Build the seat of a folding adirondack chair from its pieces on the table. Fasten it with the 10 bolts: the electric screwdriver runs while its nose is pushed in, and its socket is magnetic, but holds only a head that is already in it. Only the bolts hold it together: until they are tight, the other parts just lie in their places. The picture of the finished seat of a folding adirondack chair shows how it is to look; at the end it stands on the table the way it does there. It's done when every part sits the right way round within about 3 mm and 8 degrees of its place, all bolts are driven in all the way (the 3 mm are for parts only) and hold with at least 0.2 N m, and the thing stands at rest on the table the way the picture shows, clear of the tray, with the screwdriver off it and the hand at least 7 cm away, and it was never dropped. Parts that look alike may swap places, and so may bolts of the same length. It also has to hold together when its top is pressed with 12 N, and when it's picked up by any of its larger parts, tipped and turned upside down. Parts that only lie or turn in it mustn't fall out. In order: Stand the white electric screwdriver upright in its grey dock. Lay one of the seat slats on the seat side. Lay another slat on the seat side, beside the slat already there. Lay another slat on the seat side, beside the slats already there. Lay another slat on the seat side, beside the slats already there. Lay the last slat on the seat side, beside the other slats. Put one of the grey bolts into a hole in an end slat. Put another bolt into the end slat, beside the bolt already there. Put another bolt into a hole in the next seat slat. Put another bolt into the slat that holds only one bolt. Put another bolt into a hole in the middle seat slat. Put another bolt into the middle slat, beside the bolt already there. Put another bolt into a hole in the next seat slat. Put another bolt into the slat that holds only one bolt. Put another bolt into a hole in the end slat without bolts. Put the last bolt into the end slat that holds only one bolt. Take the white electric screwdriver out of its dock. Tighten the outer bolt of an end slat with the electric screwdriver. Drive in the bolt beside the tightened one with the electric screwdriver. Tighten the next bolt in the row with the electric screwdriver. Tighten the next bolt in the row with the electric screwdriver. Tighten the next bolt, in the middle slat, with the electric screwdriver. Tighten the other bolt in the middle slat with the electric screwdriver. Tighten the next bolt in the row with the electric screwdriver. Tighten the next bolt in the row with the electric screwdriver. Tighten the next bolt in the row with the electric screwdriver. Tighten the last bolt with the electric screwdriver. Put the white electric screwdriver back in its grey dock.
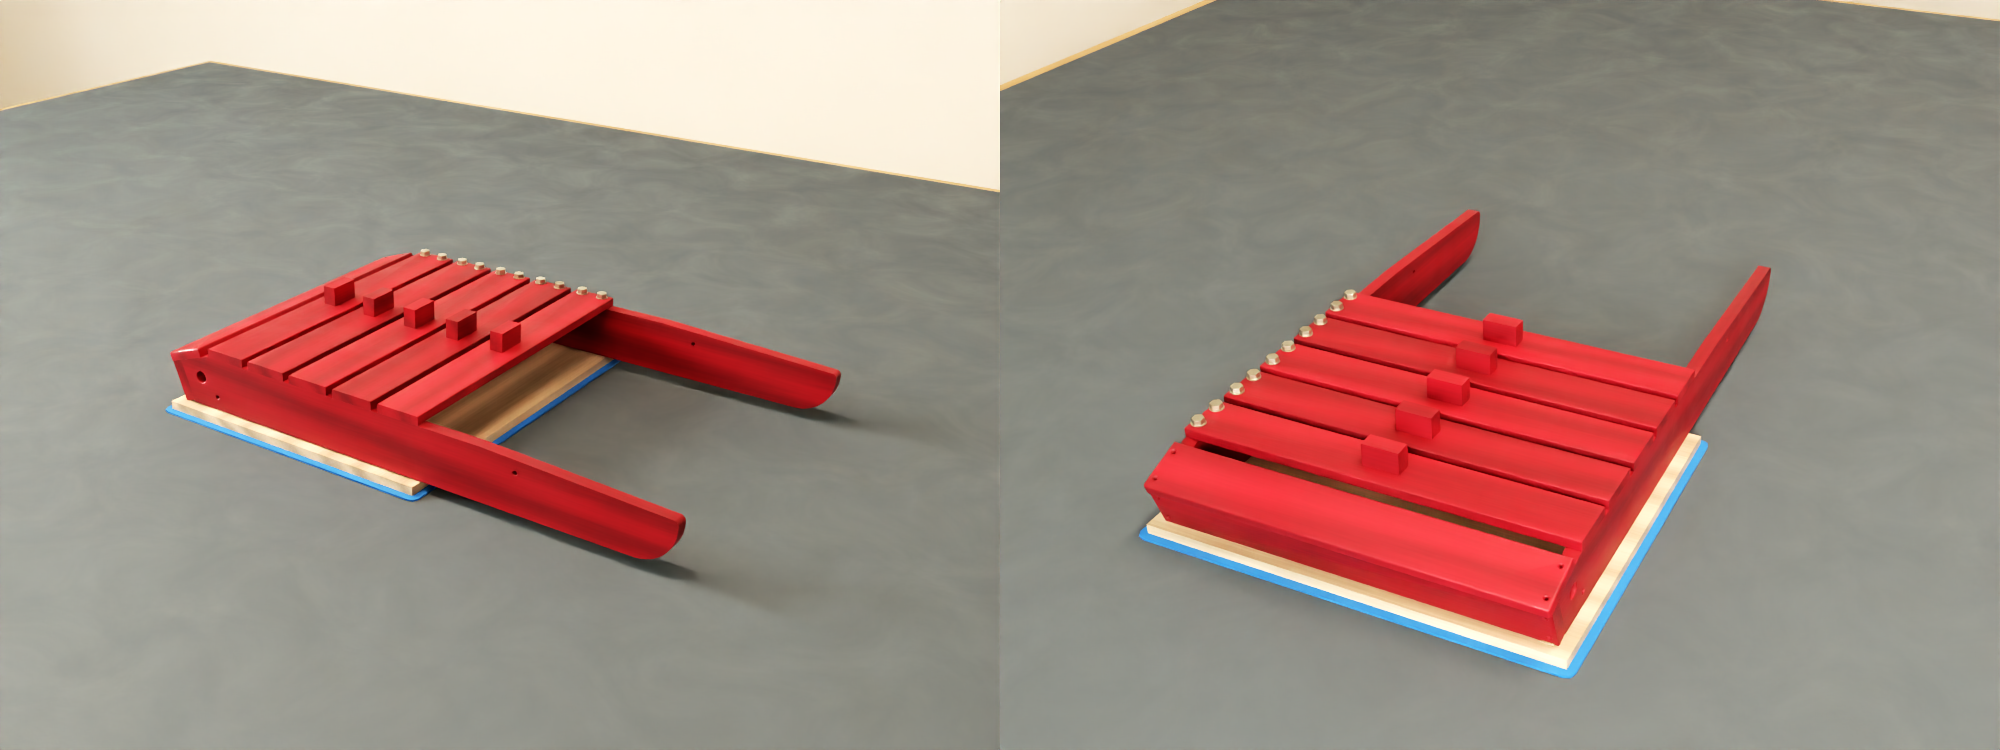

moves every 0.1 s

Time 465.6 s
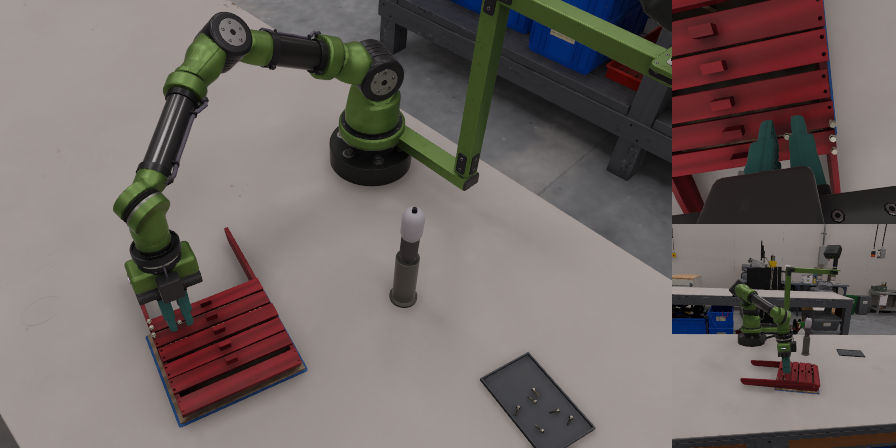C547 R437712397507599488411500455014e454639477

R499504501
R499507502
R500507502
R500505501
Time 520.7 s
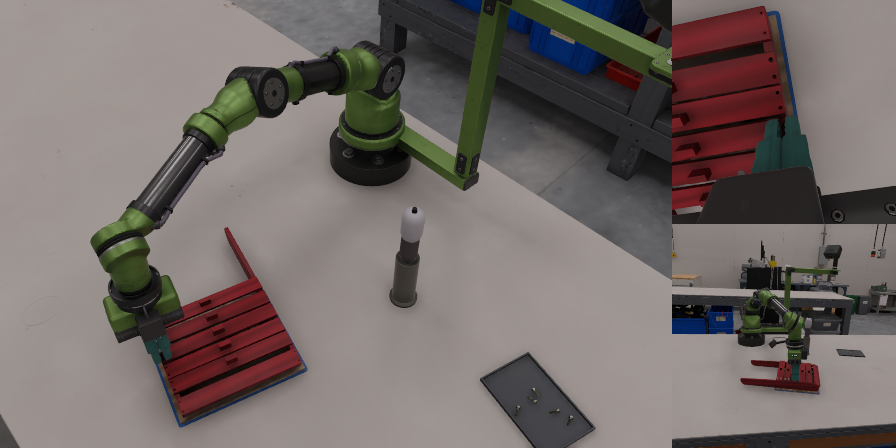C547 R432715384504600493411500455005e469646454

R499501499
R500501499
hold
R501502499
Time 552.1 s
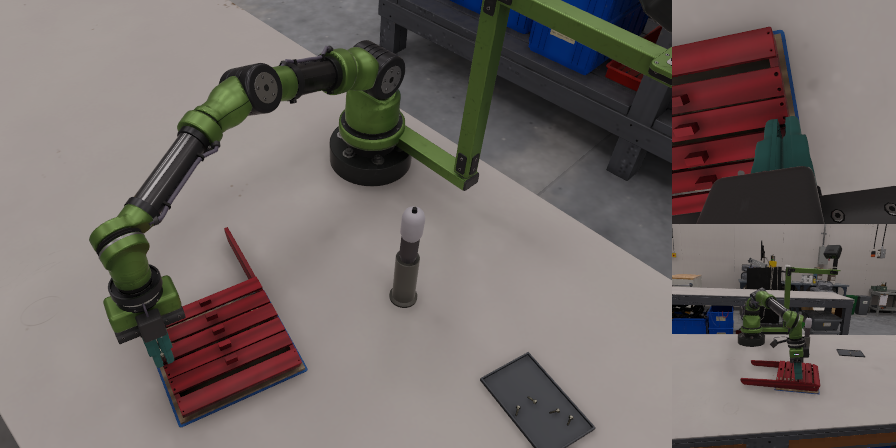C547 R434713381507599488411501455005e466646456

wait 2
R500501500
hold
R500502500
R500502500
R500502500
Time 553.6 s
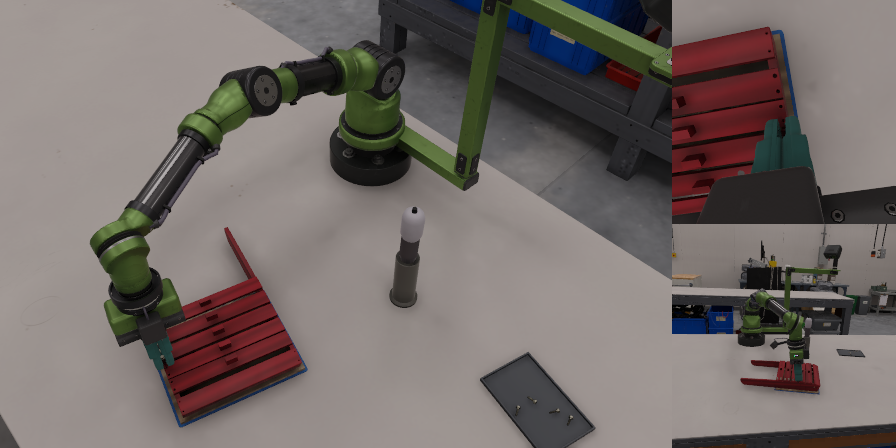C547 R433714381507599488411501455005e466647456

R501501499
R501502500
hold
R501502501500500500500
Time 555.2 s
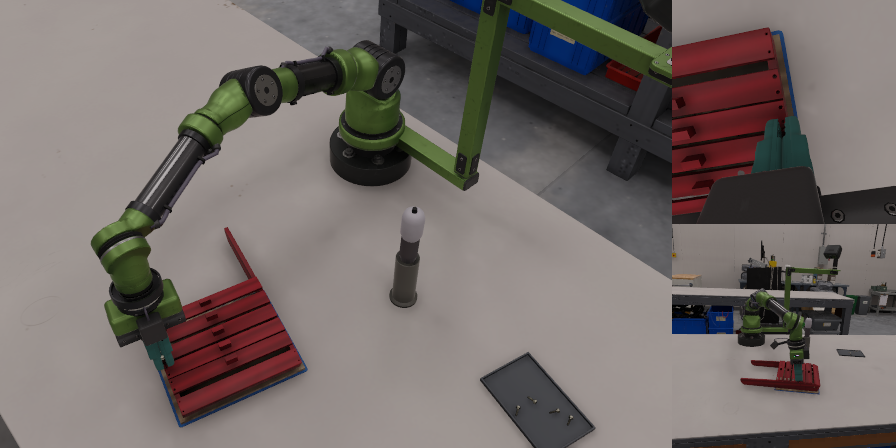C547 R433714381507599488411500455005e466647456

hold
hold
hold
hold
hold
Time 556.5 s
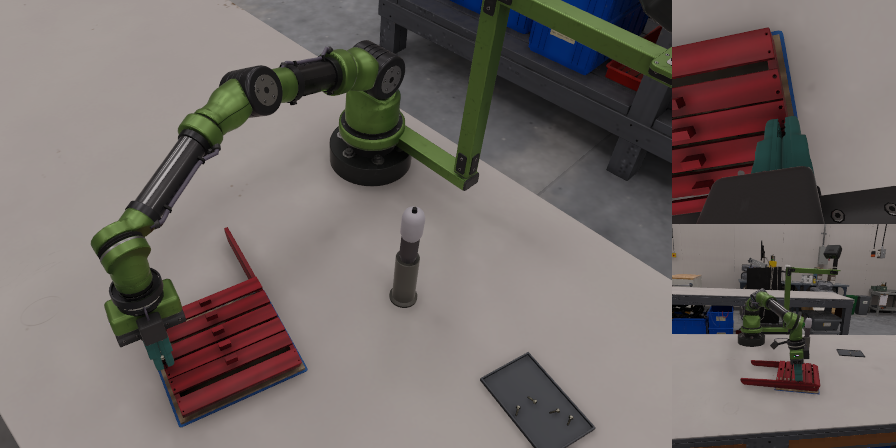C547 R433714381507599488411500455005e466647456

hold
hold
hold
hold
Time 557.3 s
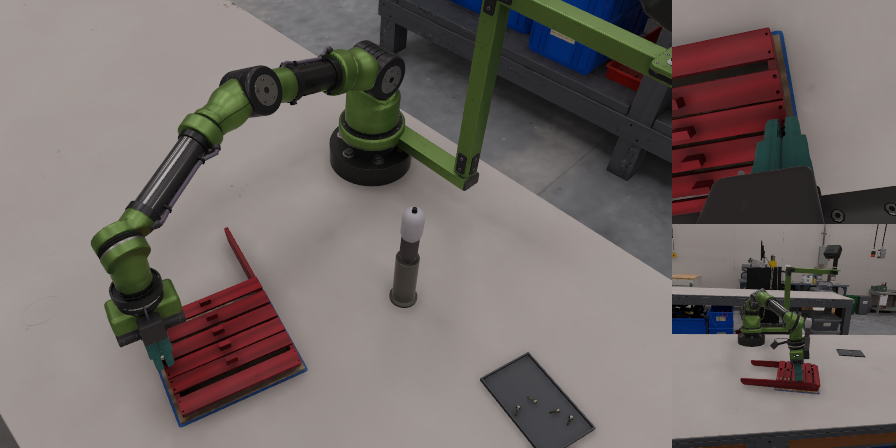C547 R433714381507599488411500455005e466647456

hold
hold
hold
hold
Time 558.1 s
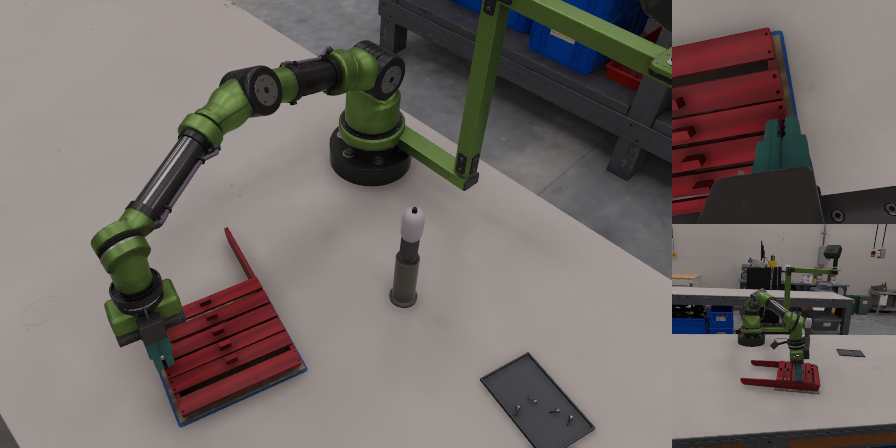C547 R433714381507599488411500455005e466647456

hold
hold
hold
hold
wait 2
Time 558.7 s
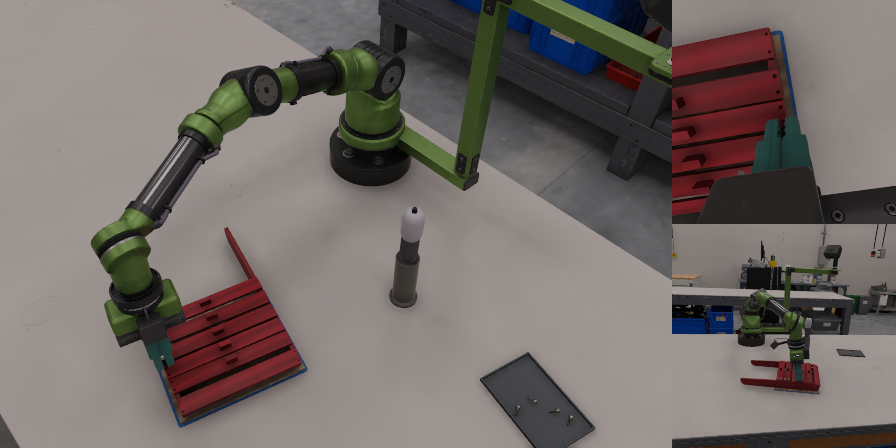C547 R433714381507599488411500455005e466647456

hold
hold
hold
hold
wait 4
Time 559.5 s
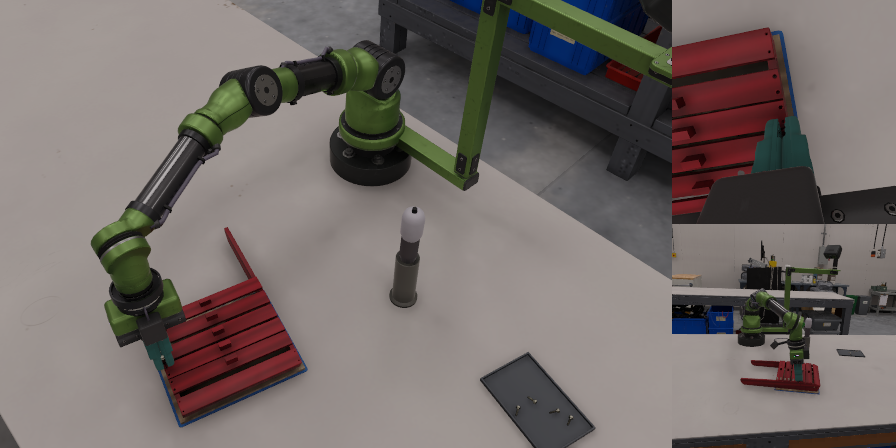C547 R433714381507599488411500455005e466647456

hold
hold
hold
hold
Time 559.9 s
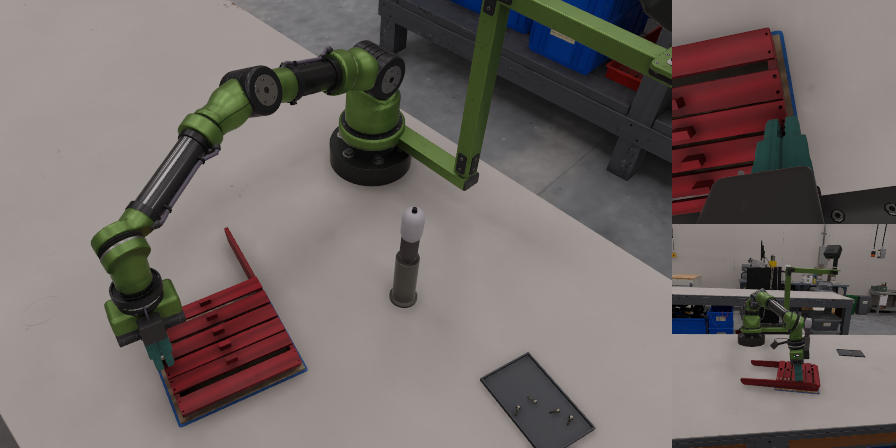C547 R433714381507599488411500455005e466647456

hold
hold
hold
hold
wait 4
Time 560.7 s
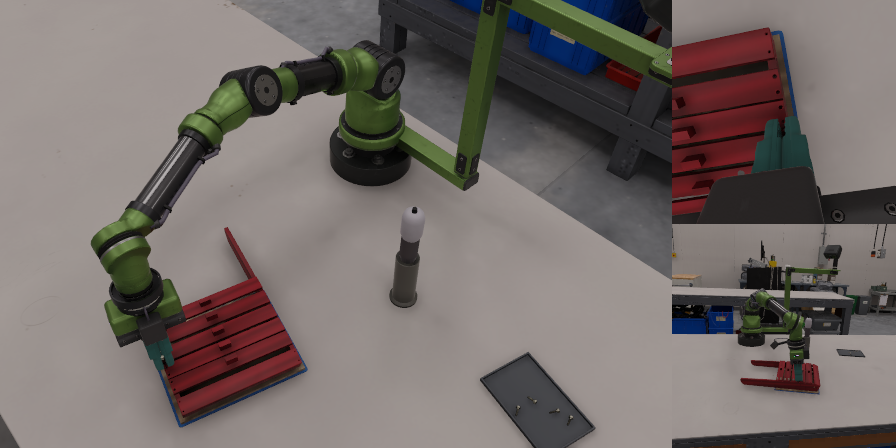C547 R433714381507599488411500455005e466647456

hold
hold
hold
hold
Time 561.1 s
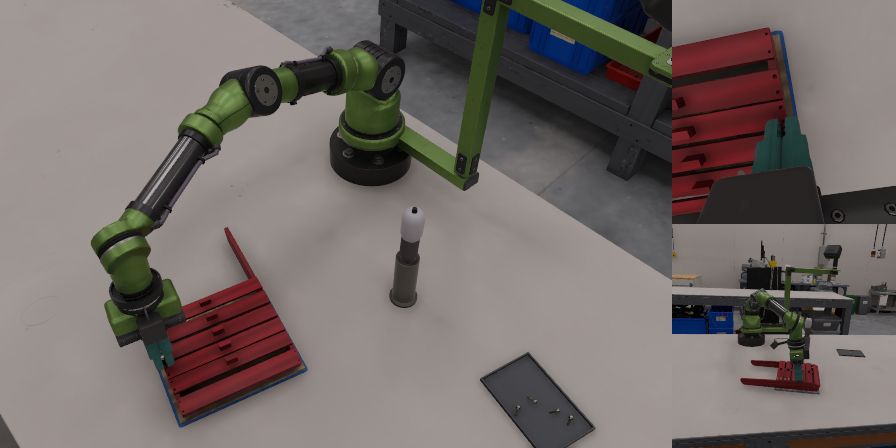C547 R433714381507599488411500455005e466647456

hold
hold
hold
hold
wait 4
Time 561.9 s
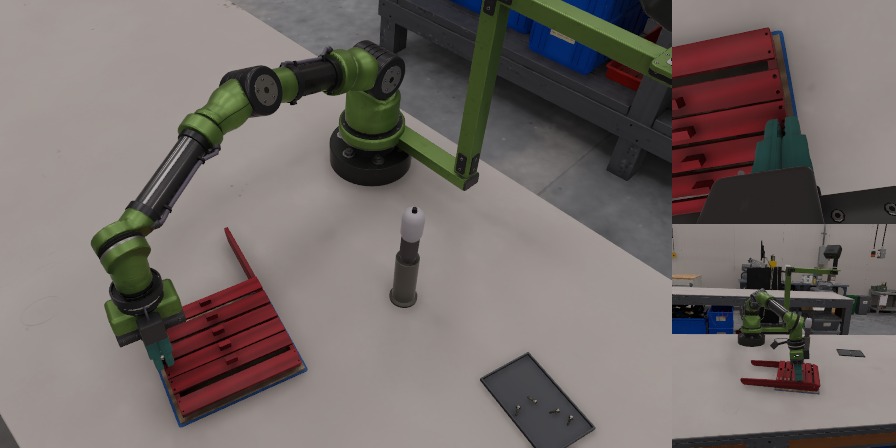C547 R433714381507599488411500455005e466647456

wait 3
R500502500500500500514
R500502500500500500506
hold
hold
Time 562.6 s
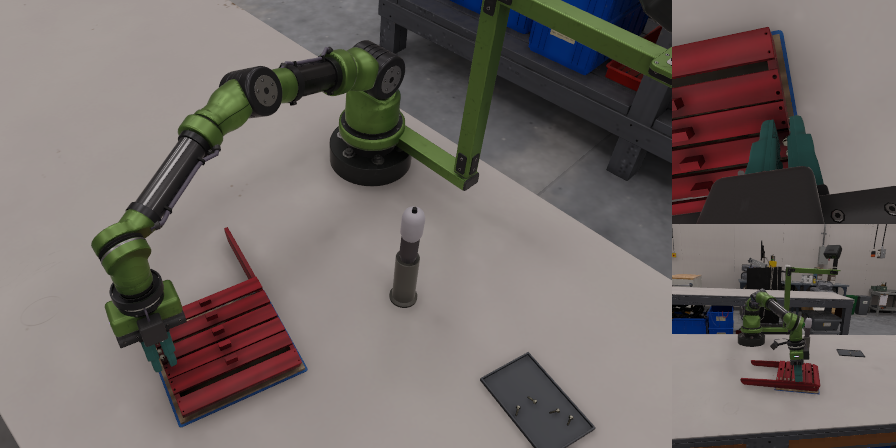C547 R434715381507599488411500455011e466647456

hold
R500497500
R500494500
R502488500
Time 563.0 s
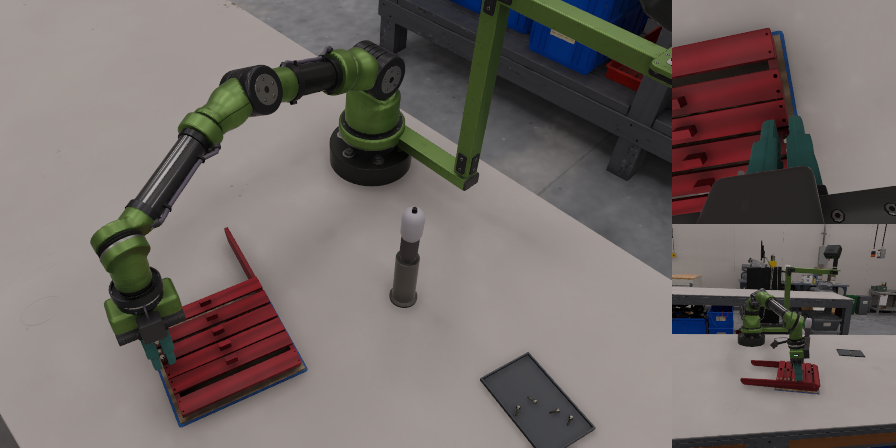C547 R434713381507599488411500455011e466647456

R506481501
R521482499500499500500
R539489497500498500500
R551496495501497500500
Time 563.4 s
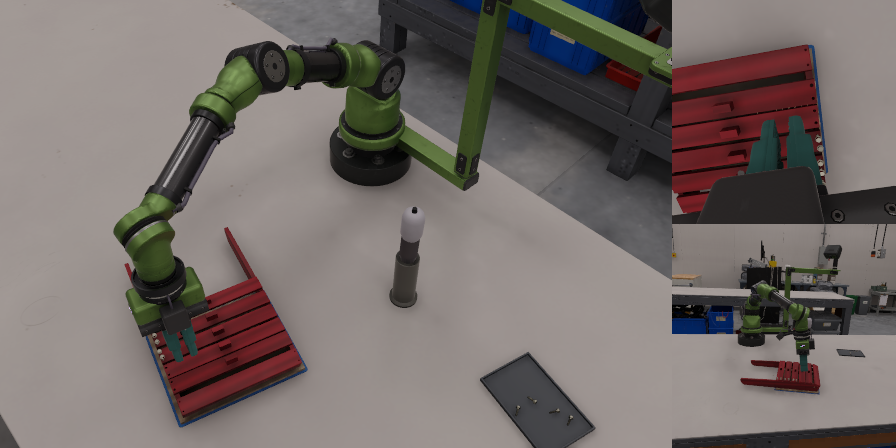C547 R445707380507599488412500453011e469638458

R552500495501497500500
R552502495501497500500e513485501
R552502494500497500500
R554502493500497500500
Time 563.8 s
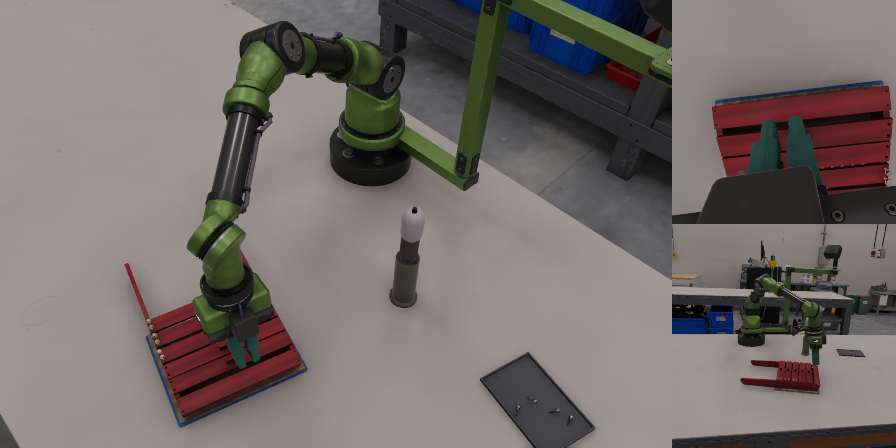C547 R468708378507599489414500449011e476631458

R556502493500497500500
R556502495500497500500
R554502498500497500500
R553501498500497500500
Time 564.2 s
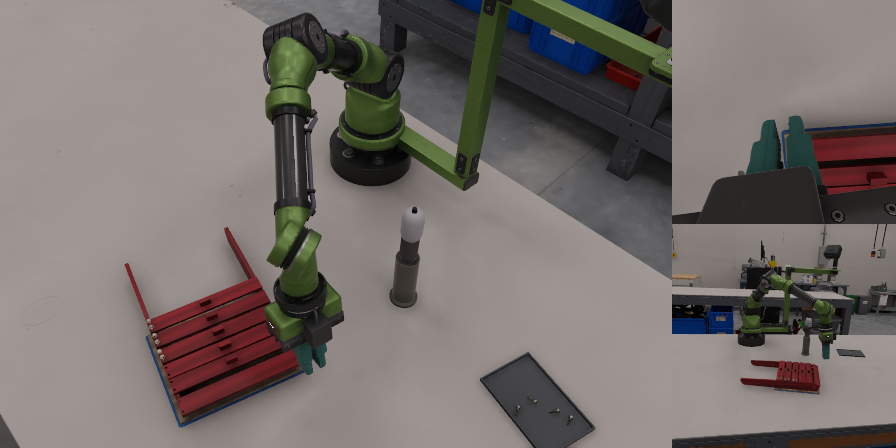C547 R492709376507599489416500445011e484627456

R553502496500497499500
R554502494500497499500
R554503492500497500500
R554503493500497500500
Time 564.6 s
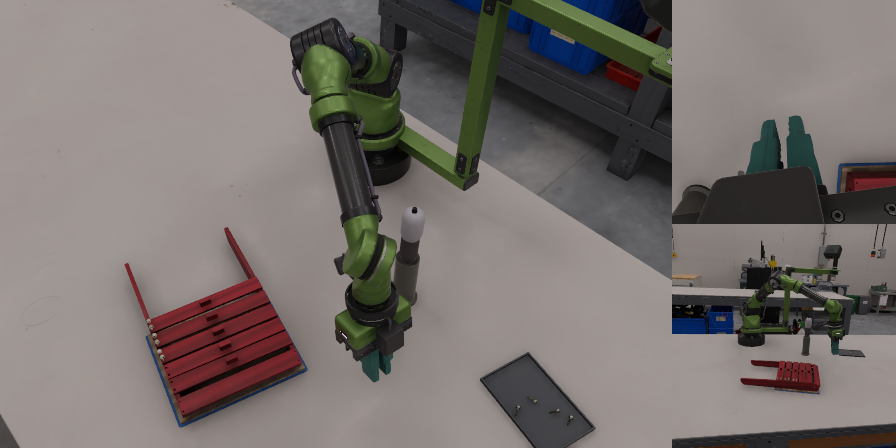C547 R515710373507599490419500442011e494627451

R553502495500497500500
R552502495500497500500
R552502495500497500500
R552503495500497499500
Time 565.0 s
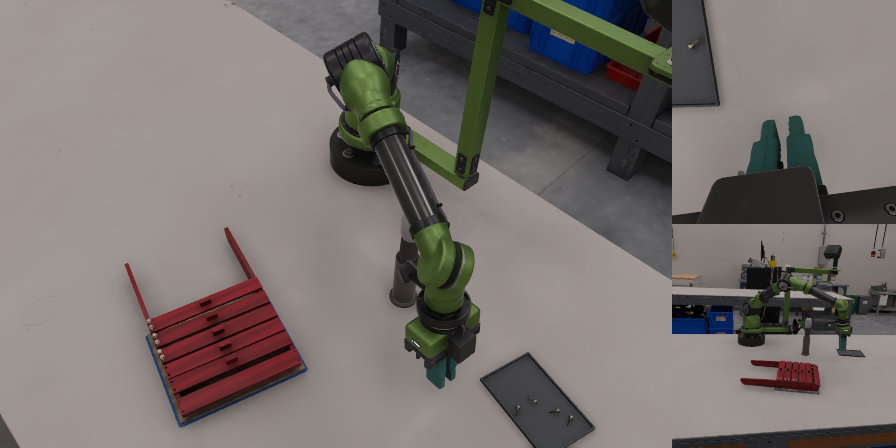C547 R538711371508599491422500438011e506629446

R552505495499497499500
R553505496499497500500
R553506496500497500500
R551507495500497499500
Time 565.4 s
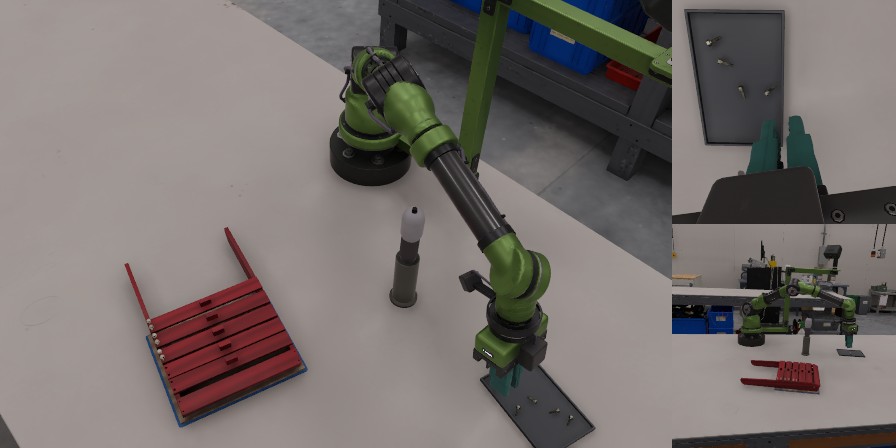C547 R561713369508599491424500435011e519636441

R547508494499497499500
R535512495
R518518498500499499500
R505516499
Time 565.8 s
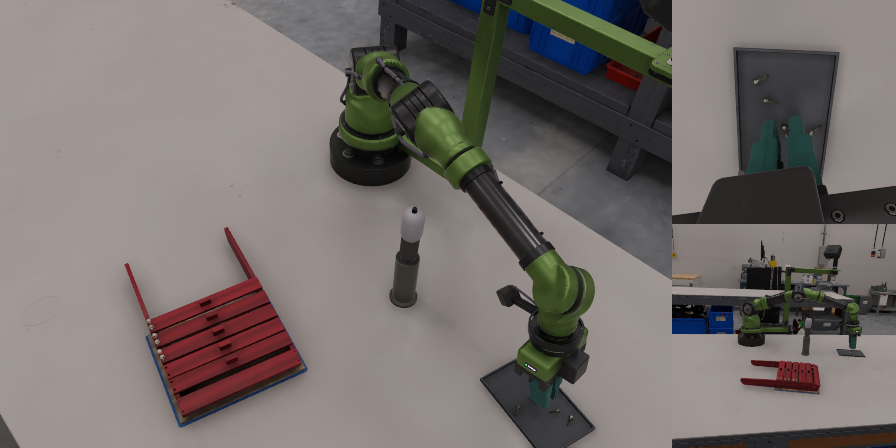C547 R573719367510599491426501433011e529644438

hold
hold
hold
hold
R500500500
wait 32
R502497497497500498500
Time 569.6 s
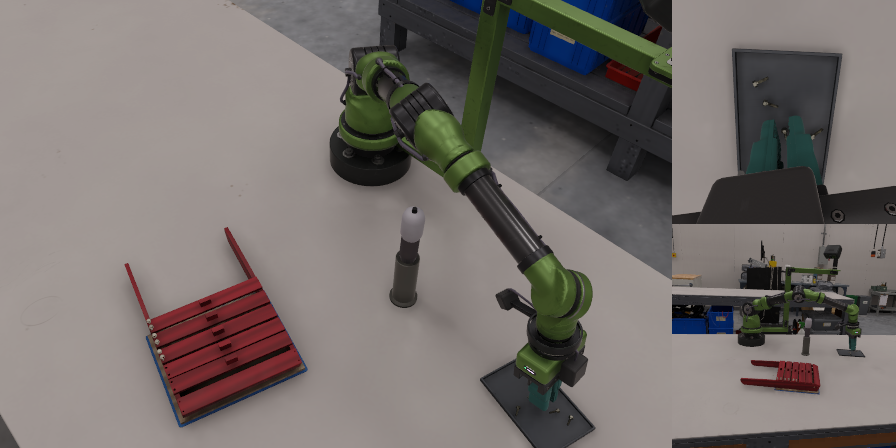C547 R573720367510599491426501433011e529645438

R506491491493500494500e488493501
R508489487491500492500
R507492486490500491500
R505499490492500493500
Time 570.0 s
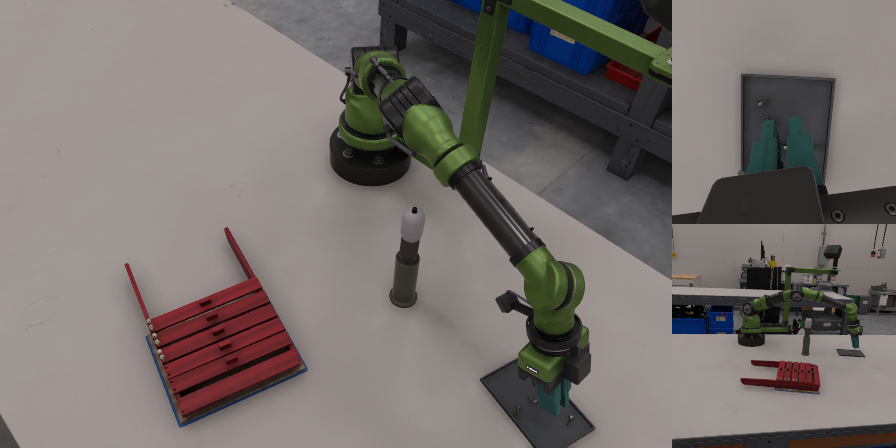C547 R576716363520596479426500433011e524642438

R503508496496500496500
R502510499
R501506500
hold
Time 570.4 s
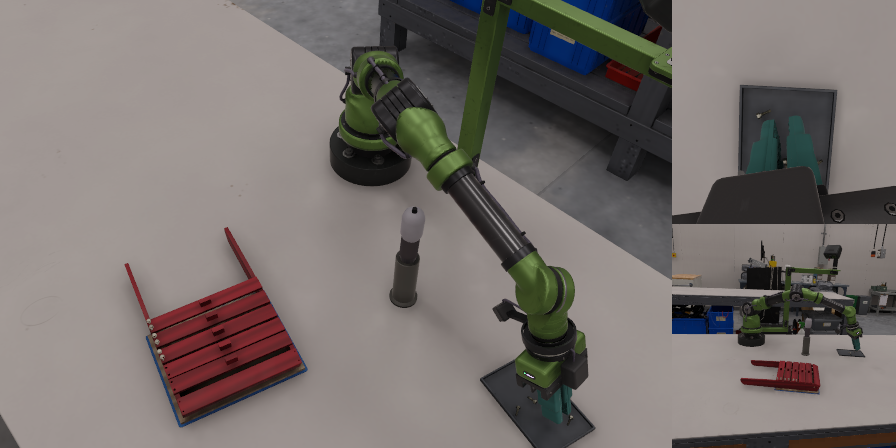C547 R577719361523594475426501433011e523643438

hold
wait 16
R499500501
R498502504
R496504508
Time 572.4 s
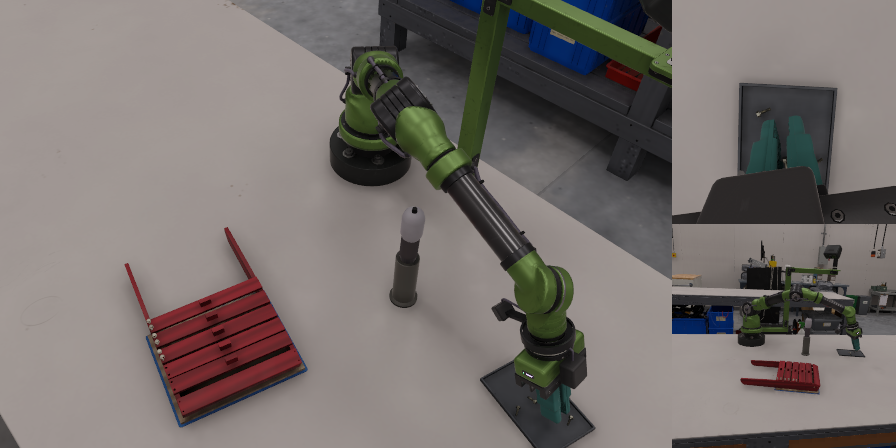C547 R577720362523594475426500433011e522642438

R494506511
R493507511
R494507509
R496507507
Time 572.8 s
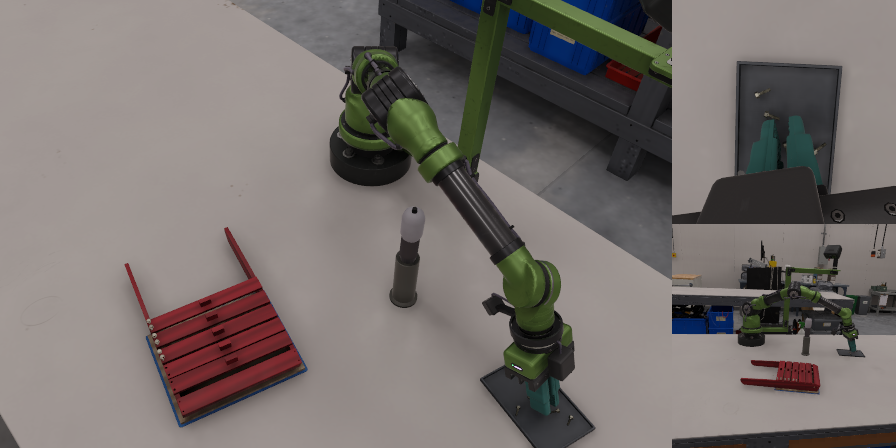C547 R574722367523594475426500433011e519639439

R498507504
R500506501
R501504500
hold
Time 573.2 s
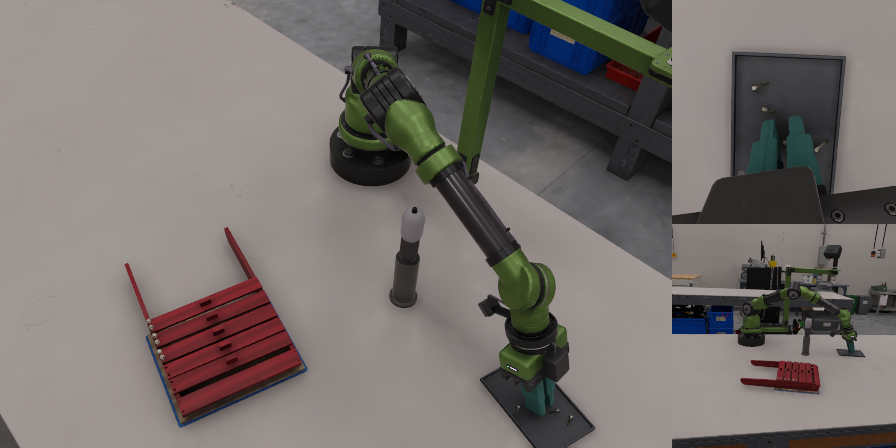C547 R574725367523594475426500433011e519639439

R500500500
R500500500500500500489
hold
hold
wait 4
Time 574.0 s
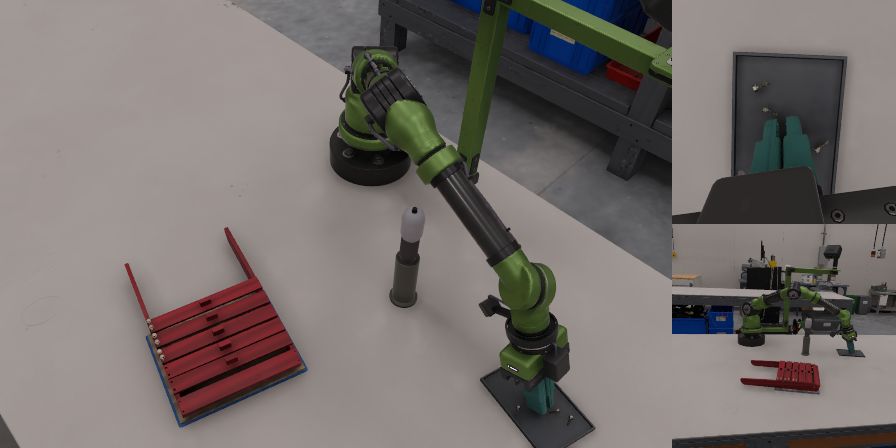C547 R574725367523594475426500433006e519639439

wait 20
R500499500
R499490499
R496479499
R485471501501504501500
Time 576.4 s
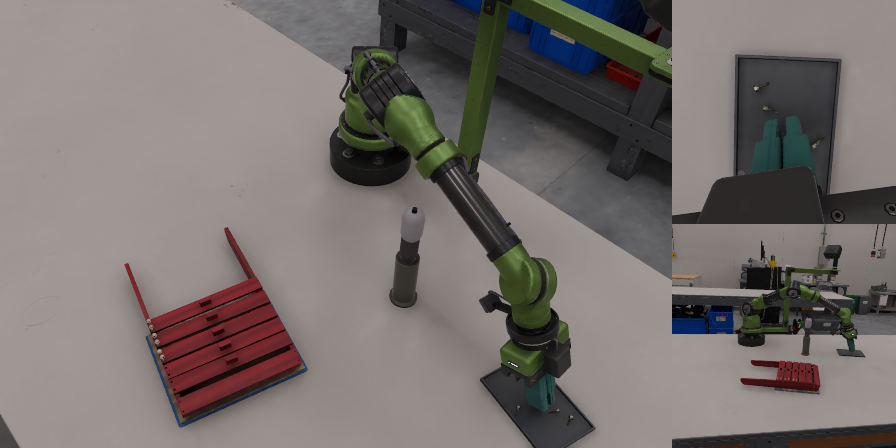C547 R573721367523594475426500433006e518637440

R473468503501510501500
R466467504501513501500
R465467505502513501500
R461469506502514501500
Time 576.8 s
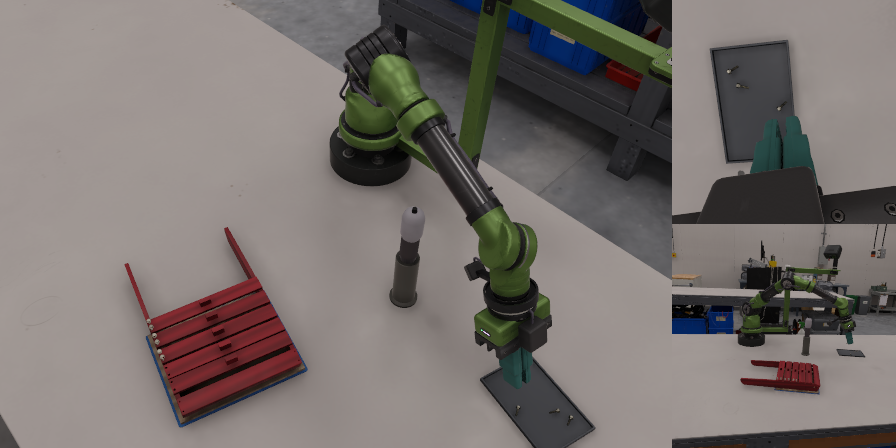C547 R560706369518595473416500446006e513626447

R456472506502516502500
R454475507502517502500e485480520
R453477509501517501500
R454478509501517501500
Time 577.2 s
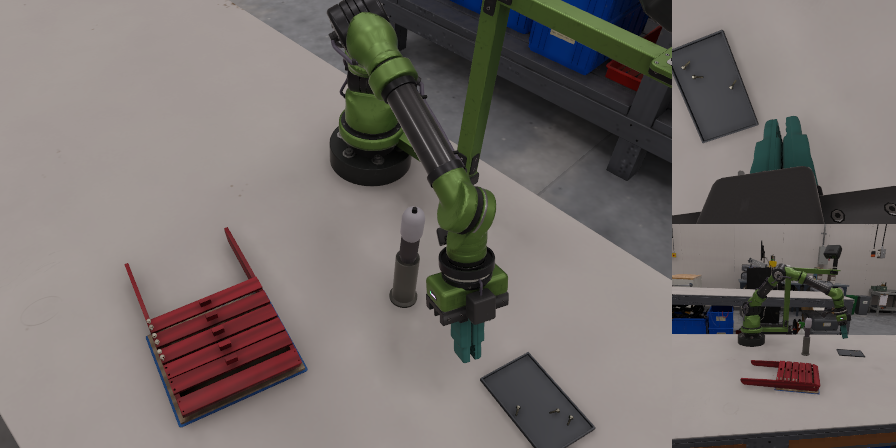C547 R540695372509595472405500468006e506617457

R454478508502517501500
R452483508501518501500
R450489508501519501500
R449492507501519501500
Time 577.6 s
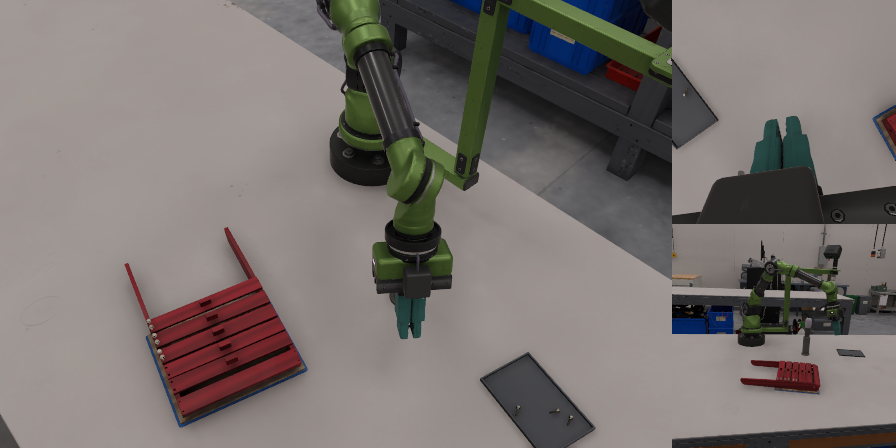C547 R520687376500596472400499495006e503611465

R448493507500520501500
R447496508500520501500
R448499509500520501500
R448500510500520501500
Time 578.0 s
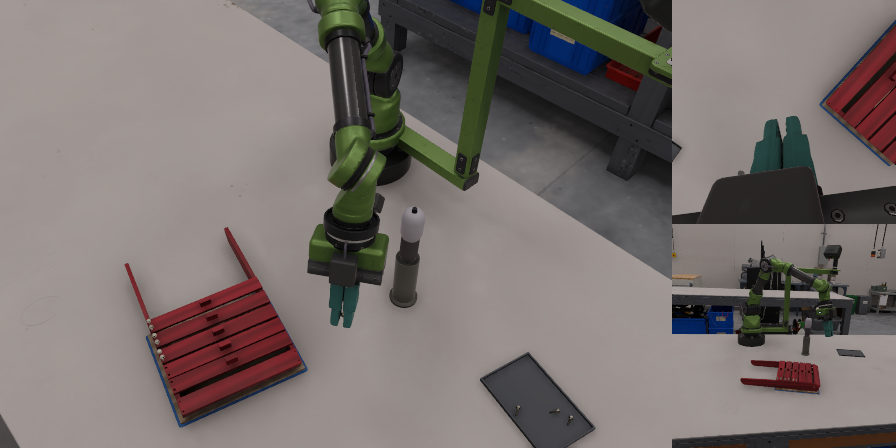C547 R497686379491596473403498525006e499609469

R448501510499520501500
R448503509499520501500
R449505509499520501500
R450508511499520501500
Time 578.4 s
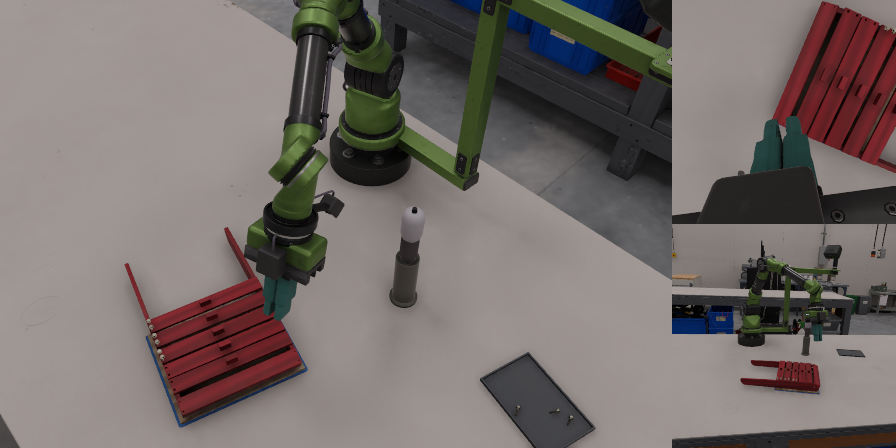C547 R475687384482596476415497553006e496609471

R451513512499520500500
R451518512498520500500
R452521511498520501500
R456525510498518501500e483512493
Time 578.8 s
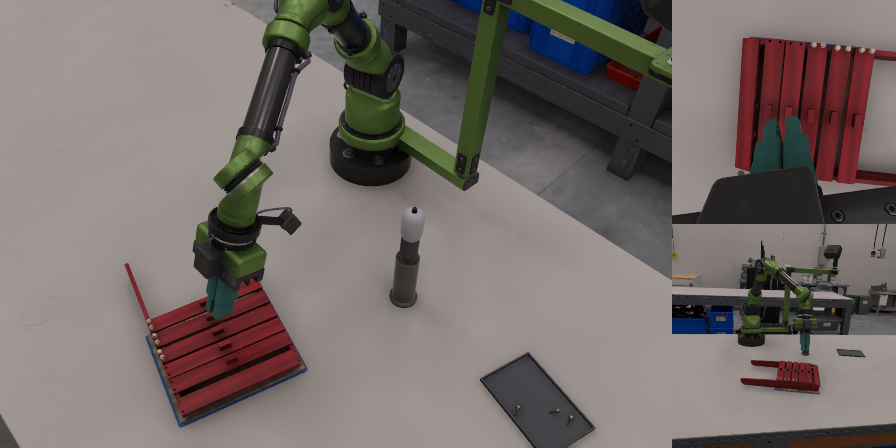C547 R454694389476595481435499576006e491612469

R460528508498516501500
R464528506498514501500
R468527505499512501500
R479524503499508501500
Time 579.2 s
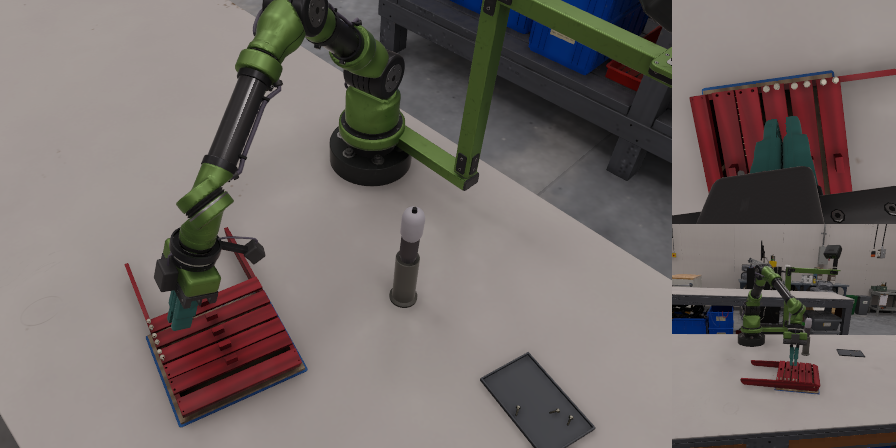C547 R438706392471594484453500588006e484619464

R492520500
R500512499
hold
hold
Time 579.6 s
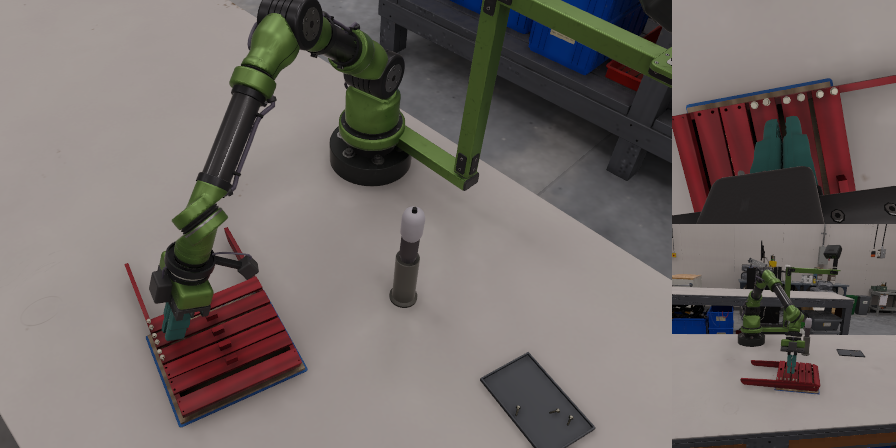C547 R436712392470594485455500589006e483621462

hold
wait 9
R500500499
R505501491
R511501483
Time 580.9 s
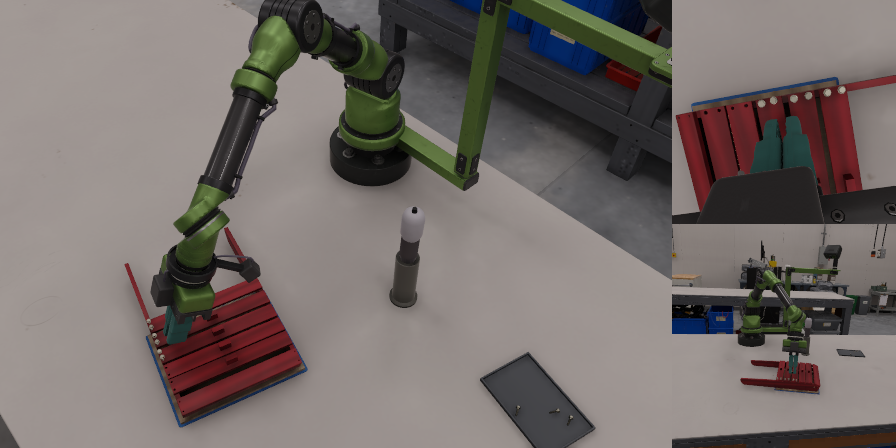C547 R437712389470594485455500589006e483622462

R511503483
R507506487
R504507492
R501506497500500499515
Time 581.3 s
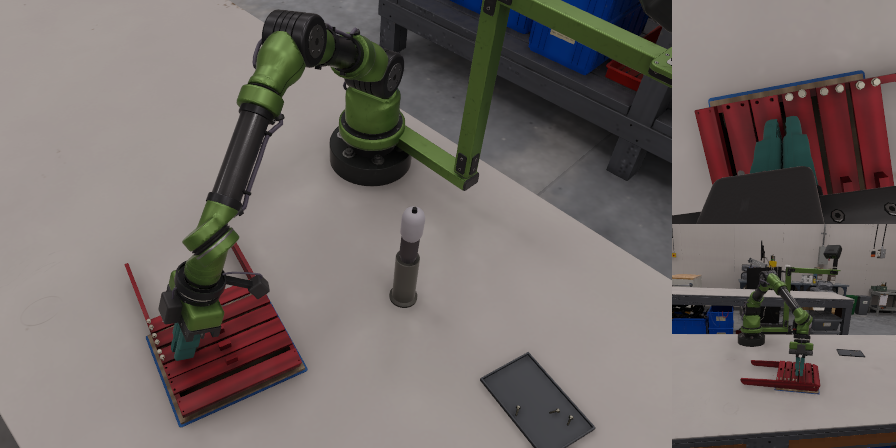C547 R440714384470594485455500589006e484625457

R500503499500500500508
R500501500
hold
hold
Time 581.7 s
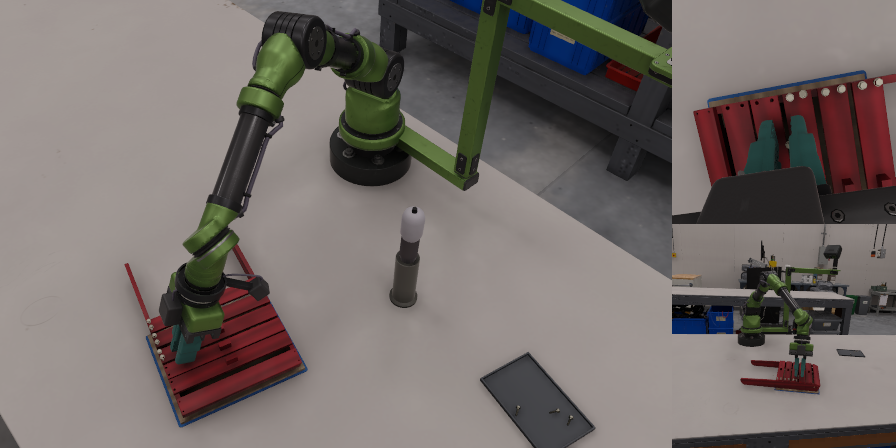C547 R440715384470594485455500589014e484626457

hold
hold
R501496499500497499500
R502492499501493499500
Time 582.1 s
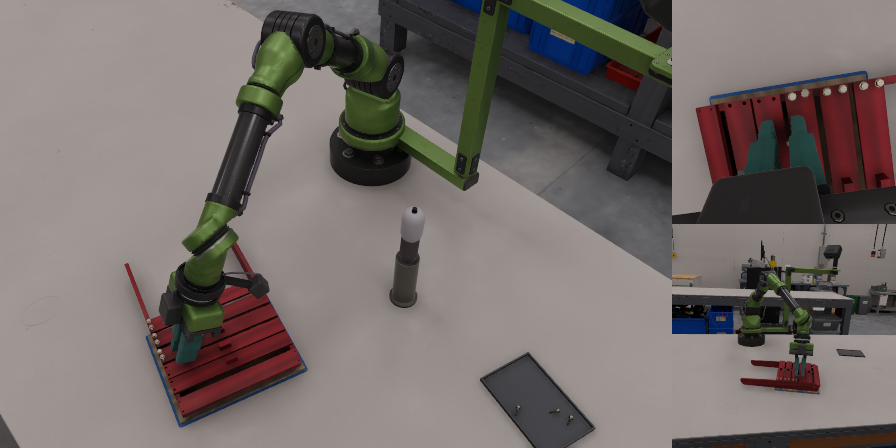C547 R440714384471594484452500588014e484625457

R502493499502484499500
R502497498503474499500
R503499498505466499500
R504500499506462499500
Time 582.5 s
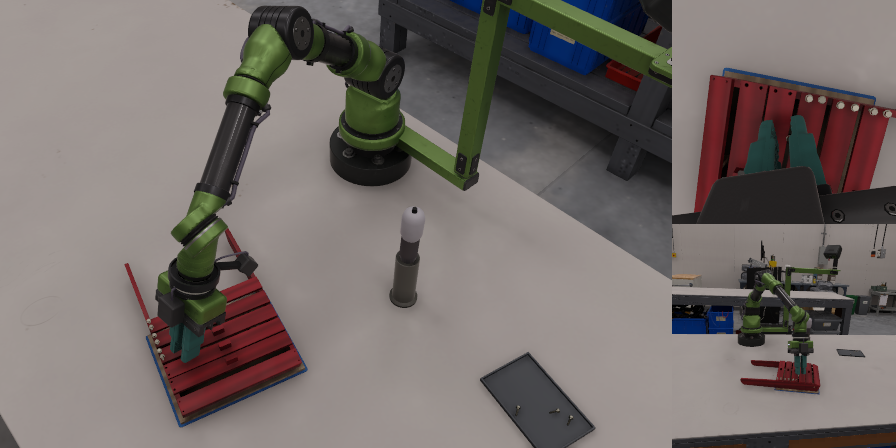C547 R442712383480596479421497561014e479625461

R504500500506461498500
R504500500506460498500
R504501500505460498500
R504501500505460498500
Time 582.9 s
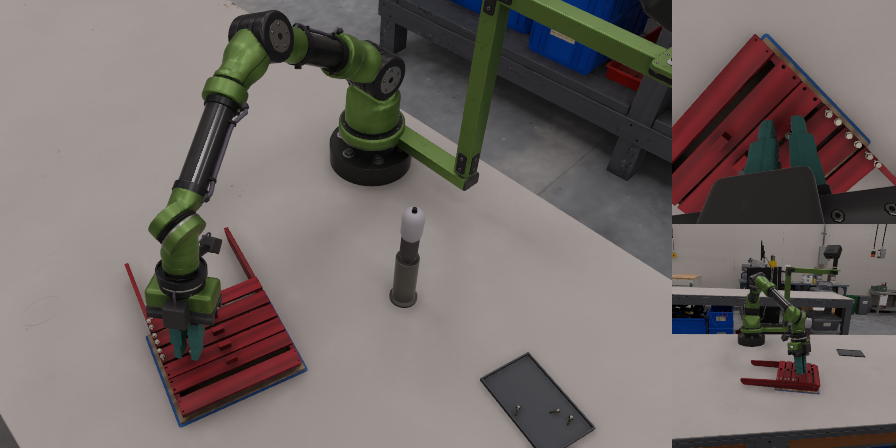C547 R443712384495598480400496506014e471629464

R504500500505462498500
R504500500505464498500
R503501501504472499500
R502501501503480499500
